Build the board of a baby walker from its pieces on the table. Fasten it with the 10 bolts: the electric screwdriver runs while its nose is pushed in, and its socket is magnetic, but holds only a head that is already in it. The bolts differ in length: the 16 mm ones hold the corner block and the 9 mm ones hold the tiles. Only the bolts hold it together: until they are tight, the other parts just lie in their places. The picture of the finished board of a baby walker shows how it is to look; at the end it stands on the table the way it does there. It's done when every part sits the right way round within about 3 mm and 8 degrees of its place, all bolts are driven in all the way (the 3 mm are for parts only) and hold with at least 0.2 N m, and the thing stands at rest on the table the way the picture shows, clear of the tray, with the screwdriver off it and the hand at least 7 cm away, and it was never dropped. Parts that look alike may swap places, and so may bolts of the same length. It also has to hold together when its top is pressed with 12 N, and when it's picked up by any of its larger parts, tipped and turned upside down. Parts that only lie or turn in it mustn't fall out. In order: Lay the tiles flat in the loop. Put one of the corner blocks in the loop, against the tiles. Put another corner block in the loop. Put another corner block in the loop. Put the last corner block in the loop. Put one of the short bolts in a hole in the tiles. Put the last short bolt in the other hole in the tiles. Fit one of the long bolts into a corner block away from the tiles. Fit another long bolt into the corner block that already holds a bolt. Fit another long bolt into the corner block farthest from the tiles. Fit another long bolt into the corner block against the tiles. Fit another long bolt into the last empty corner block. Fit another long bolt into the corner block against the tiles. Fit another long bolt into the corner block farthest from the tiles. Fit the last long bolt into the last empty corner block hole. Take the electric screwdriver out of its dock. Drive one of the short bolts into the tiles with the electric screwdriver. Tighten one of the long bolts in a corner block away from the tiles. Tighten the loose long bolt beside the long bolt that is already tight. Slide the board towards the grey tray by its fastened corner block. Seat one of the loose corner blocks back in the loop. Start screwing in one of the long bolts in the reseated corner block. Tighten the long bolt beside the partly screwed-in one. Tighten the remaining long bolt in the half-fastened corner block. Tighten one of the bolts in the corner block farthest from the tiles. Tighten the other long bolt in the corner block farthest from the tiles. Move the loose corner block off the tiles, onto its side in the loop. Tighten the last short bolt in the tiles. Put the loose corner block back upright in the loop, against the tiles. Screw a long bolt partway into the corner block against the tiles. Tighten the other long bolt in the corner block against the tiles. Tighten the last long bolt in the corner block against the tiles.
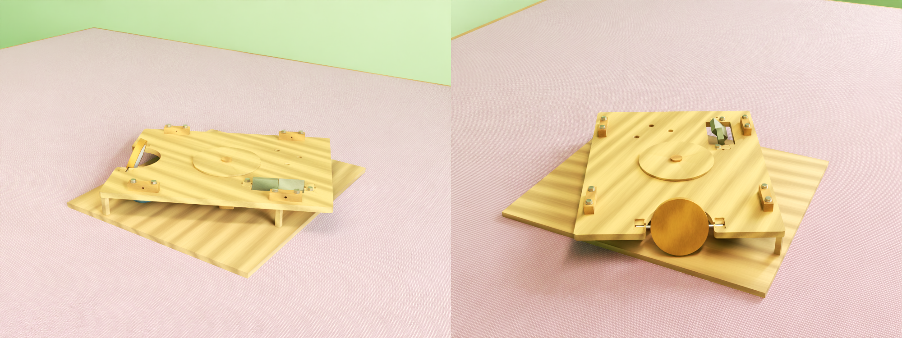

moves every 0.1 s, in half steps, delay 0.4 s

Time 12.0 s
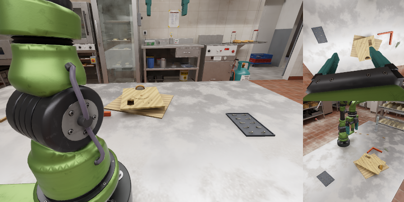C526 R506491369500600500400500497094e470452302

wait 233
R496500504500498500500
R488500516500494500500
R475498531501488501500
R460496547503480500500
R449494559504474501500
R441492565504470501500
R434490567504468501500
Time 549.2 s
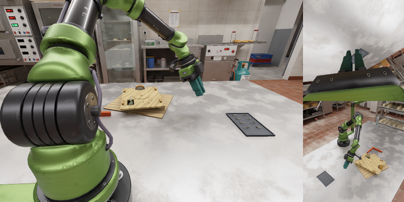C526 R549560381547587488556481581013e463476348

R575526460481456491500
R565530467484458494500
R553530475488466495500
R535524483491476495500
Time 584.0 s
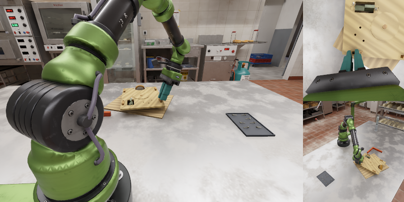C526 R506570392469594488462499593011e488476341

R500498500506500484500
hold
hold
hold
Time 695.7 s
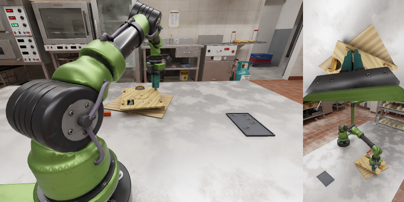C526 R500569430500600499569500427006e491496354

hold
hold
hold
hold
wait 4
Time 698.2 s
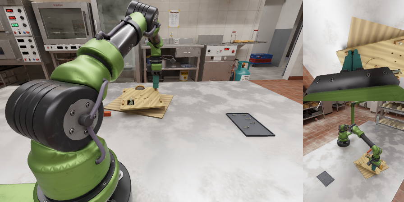C526 R500569430499600500497500400006e489494355

R499502499500610500500
R499502499500610500500
R499502499499612501500
R500502500499612501500
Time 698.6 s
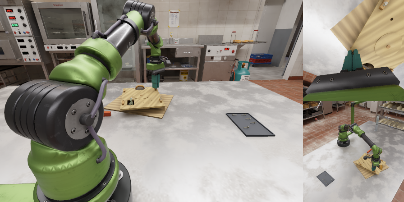C526 R500569430500600500425500434006e487494355

R500502500500610500500
R500502500500610500500
R500502500500612500500
R500502500500612500500
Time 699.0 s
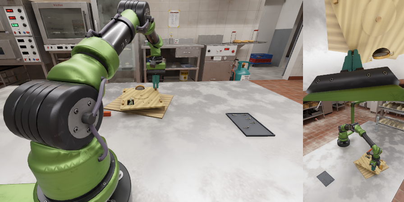C526 R500569430500600500400500509006e483493356

R500502500499610499500
R500502500500610500500
R500502500500612500500
R500502500500612500500
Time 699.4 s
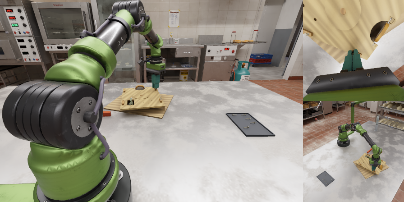C526 R500569430500600500439500579006e480493357

R500502500500612500500e490506505
R501502499500610500500
R501502499500610500500
R501502499500612500500
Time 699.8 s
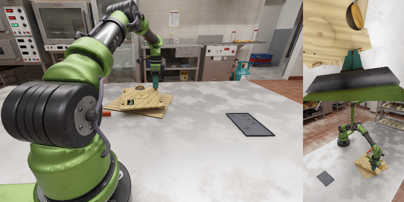C526 R500569430500600500515500599006e476493358

R501502499499612499500
R501502499499610501500
R501502499500610500500
R501502499499604499500
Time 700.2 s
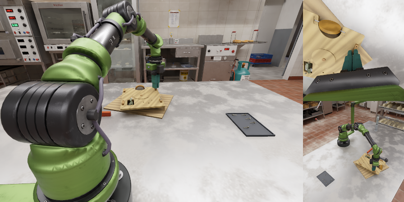C526 R500569430500600500582500557006e473494359

R501500499499582499500
R501500499500556500500
R501500499500528500500
hold
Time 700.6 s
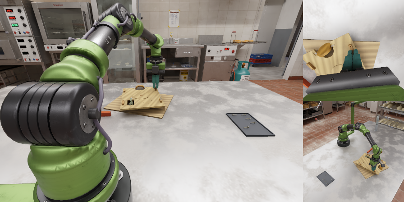C526 R500569430500600500598500479006e470496360

hold
hold
hold
R501500499500498500515
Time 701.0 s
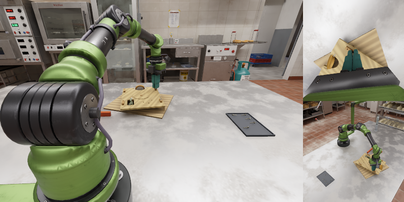C526 R500569430500600500579500439006e468497360

R501500499500498500504
hold
hold
R500500500500498500497
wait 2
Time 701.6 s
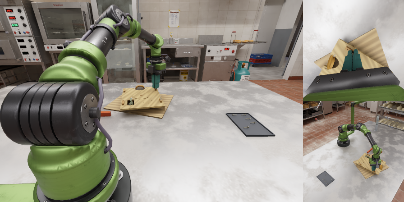C526 R500569430500600500579500439009e468497360

hold
R500500500500500500497
hold
hold
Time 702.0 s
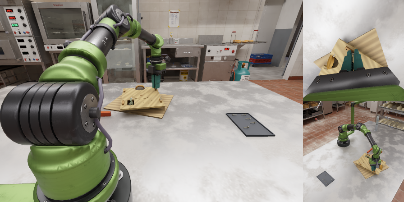C526 R500569430500600500579500439014e468497360

hold
hold
hold
hold
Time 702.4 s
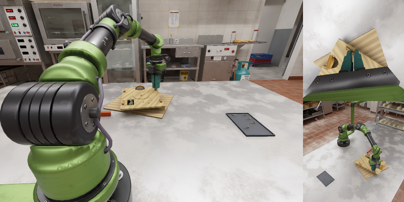C526 R500569430500600500579500439011e468497360

R500500500500500500503
hold
hold
hold
R500500500500500500497
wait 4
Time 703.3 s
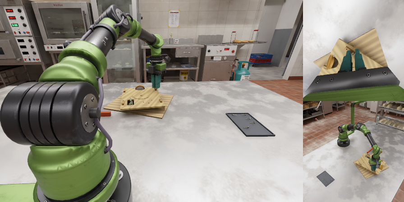C526 R500569430500600500579500439014e468497360

hold
hold
R500500500500500500503
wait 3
R500500500500500500497
hold
hold
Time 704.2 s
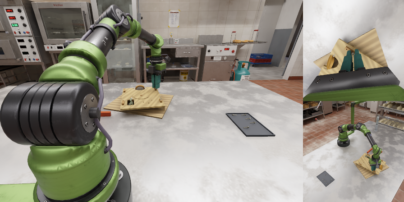C526 R500569430500600500579500439011e468497360

hold
hold
hold
hold
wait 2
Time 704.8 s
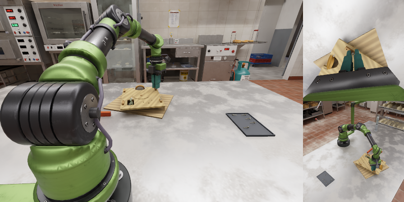C526 R500569430500600500579500439011e468497360

R500500500500500500503
hold
hold
hold
R500500500500500500497
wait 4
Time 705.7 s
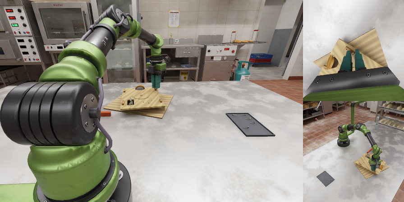C526 R500569430500600500579500439014e468497360

hold
hold
R500500500500500500503
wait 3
R500500500500500500497
hold
hold
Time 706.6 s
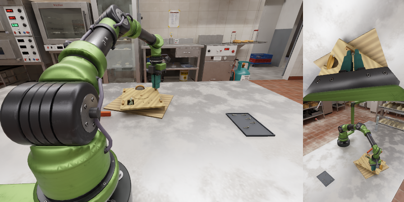C526 R500569430500600500579500439011e468497360

hold
hold
hold
hold
hold
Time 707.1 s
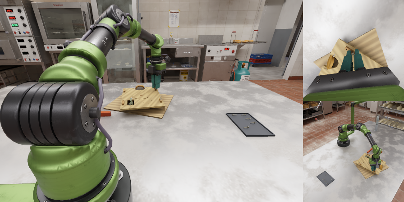C526 R500569430500600500579500439010e468497360

hold
R500496500
R499492501
R503484500500502500500
R513474495
R526468489497506500526
R540466483496510502500
R557470473496514504500
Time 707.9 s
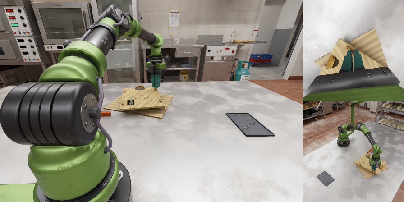C526 R500568430500600500579500439010e468497360

R575478462495516506500
R581486455495518506500
R581492449495520506500
R578492444495520506500
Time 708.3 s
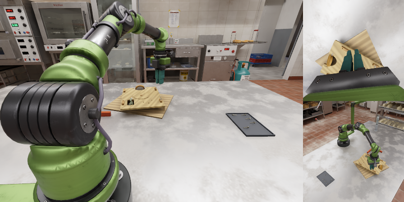C526 R507562427499600498576500435013e471495359

R578492441495520506500
R575494441495520506500
R572496441495520506500
R569496442496520507500
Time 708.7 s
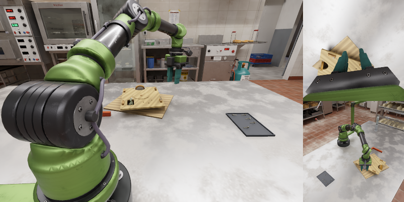C526 R524559417494600495566500425036e481495357

R569498442496518507500
R569500439496518507500
R565502437496520507500
R561504433496520507500
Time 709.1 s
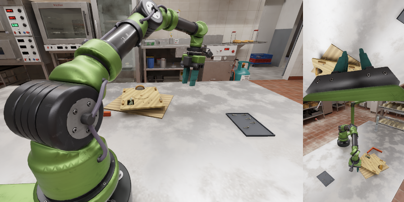C526 R538558406489599493556500417036e491495354

R559504429496520507500
R556508427496520507500
R552512425496520507500
R547518424498520509500
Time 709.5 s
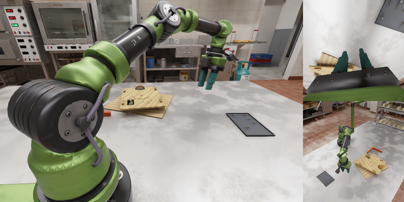C526 R554558392482598492542501409036e502497349

R549522423498520509500
R547528424499520507500
R539536427497518506500
R531544433497516506500
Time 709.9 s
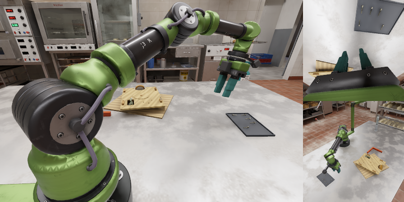C526 R566559376475597493528500404036e511499343

R526546442500514506500
R519542455500510506500
R511530473500506503500
R505518486499504501500
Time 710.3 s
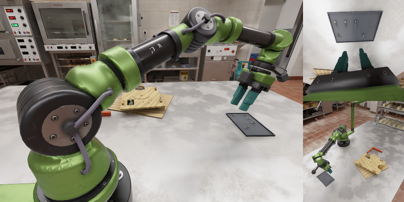C526 R575566360469595495514500401036e519503336

hold
R501502499
hold
hold
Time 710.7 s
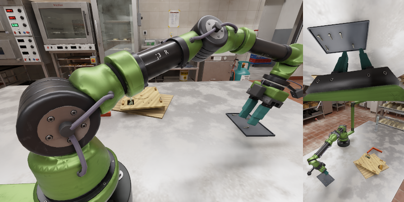C526 R578574352466594498507500400036e524507332

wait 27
R500500500500500500497
R500506500
R501512501
R501516501500500500497
R501514499
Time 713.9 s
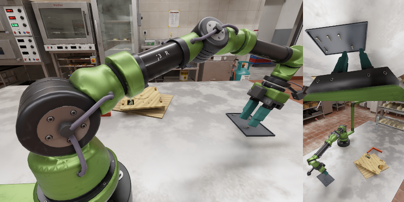C526 R579575351466594497506500400036e525508332

R501508499501500499497
hold
R499500501500500500497
R500500500
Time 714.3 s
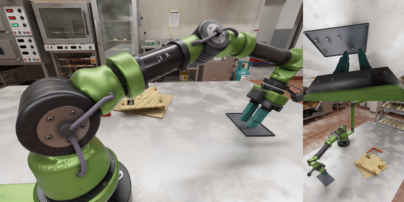C526 R579577351465594497506500400030e525509332

R500500500500500500497
hold
R500500500500500500497
R501502501
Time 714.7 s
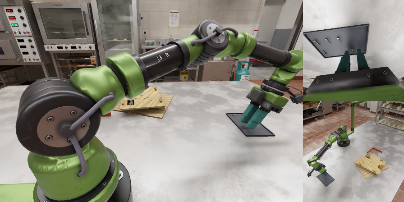C526 R579578351466594498506500400024e525509332

R501504501500500500497
R501506501
R501506501
R501508501
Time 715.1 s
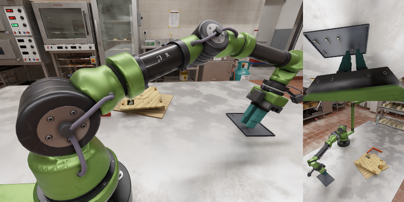C526 R579578351466594498506500400018e525509332

R500510500
R500510500
R500510500500498500503
R501510501
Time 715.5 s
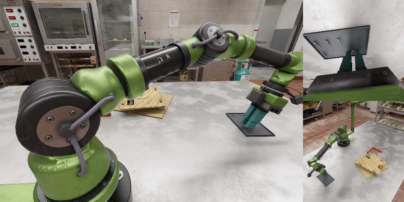C526 R579579352466594498506500400015e525510332

R500500500500500500500
hold
R500500500500500500497
R500500500
